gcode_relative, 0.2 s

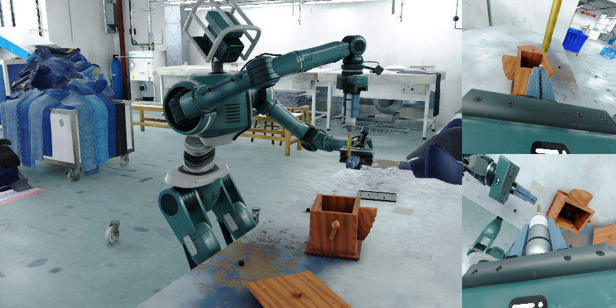R 532 -4 379, 0 0 -100, 76 -64 0, 32. L 530 19 204, 9 -99 -9, -100 -9 0, 2. Base. Camera 1020 -1482 623, -52 82 -24, 85 53 -2

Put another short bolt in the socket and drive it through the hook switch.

T1 G91 G1 X-1.4 Y9.1 Z-6.8 A0.0 B0.0 C0.0 S0.2
T2 G91 G1 X0.0 Y0.0 Z0.0 A0.0 B0.0 C0.0 S4.4
